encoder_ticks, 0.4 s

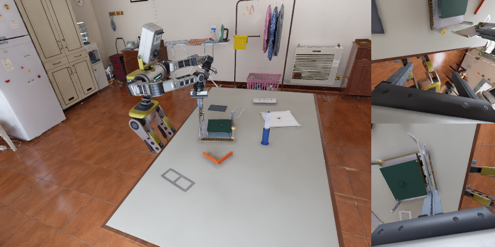R joints 105 28 -100 89 -77 87 -46, 479 -108 205, 0 1 -100, -97 -25 0, 1. L joints 88 53 -75 104 -58 85 44, 393 132 254, -21 -54 -81, -9 -82 57, 97. Torso joints 363. Base. Camera 960 -1332 873, -38 77 -52, 92 39 -9
3238,2369,911,3056,1172,3040,1528,1,3050,2651,1198,3227,1393,3010,2551,97,363,0,0,2048

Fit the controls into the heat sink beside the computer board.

3235,2369,909,3057,1168,3036,1530,0,3068,2669,1223,3276,1313,3092,2218,97,367,0,0,2048
